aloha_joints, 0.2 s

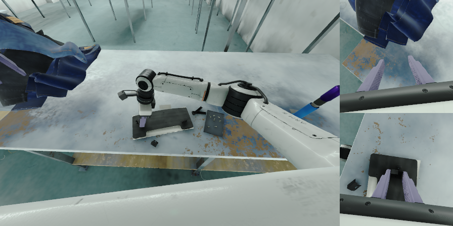R joints 69 2 -82 71 75 -77 -29, 465 104 31, -3 26 -97, 99 10 0, 32. L joints 70 57 -37 69 49 -95 32, 588 583 257, 38 27 -88, 59 -81 1, 66. Torso joints 332. Base. Head -6 54. Camera 143 -8 531, 59 -6 -81, -10 -99 0
[1.227, 1.003, -0.650, 1.206, 0.854, -1.657, 0.554, 0.51, 1.206, 0.039, -1.427, 1.247, 1.309, -1.339, -0.507, 0.25, 0.332, 0.000, 0.000, 0.000, -0.105, 0.942]

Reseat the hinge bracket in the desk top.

[1.227, 1.003, -0.650, 1.206, 0.854, -1.657, 0.554, 0.51, 1.206, 0.039, -1.427, 1.248, 1.308, -1.339, -0.505, 0.37, 0.332, 0.000, 0.000, 0.000, -0.105, 0.942]
